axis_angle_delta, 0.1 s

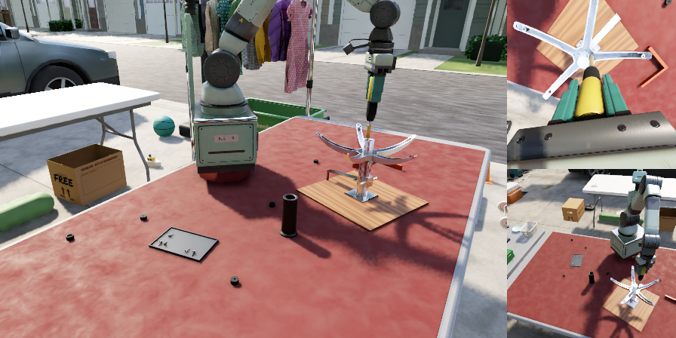R 417 -255 323, -1 -1 -100, 17 99 -1, 34. Camera -134 -1239 548, 18 90 -40, 98 -19 1

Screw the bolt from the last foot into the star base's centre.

position: -0.1 0.0 0.1; rotation: -0.78 0.63 0.06 0.2; gripper: 0.0
